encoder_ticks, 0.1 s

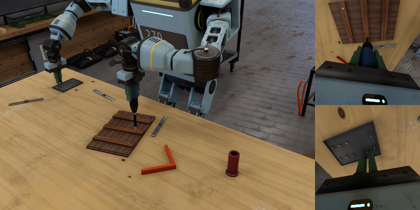R joints 28 89 -46 94 -94 53 -79, 311 -590 34, 0 0 -100, 100 -9 0, 8. L joints 96 27 -85 112 80 -93 -6, 404 76 191, 0 0 -100, -100 0 0, 35. Torso joints 469. Base. Camera 1262 930 836, -66 -56 -50, -63 78 -3
2362,3066,1521,3119,982,2653,1146,8,3144,2359,1078,3326,2956,987,1985,35,469,0,0,2048

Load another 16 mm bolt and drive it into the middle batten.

2361,3066,1521,3119,982,2652,1146,9,3144,2359,1079,3326,2958,986,1986,0,469,0,0,2048
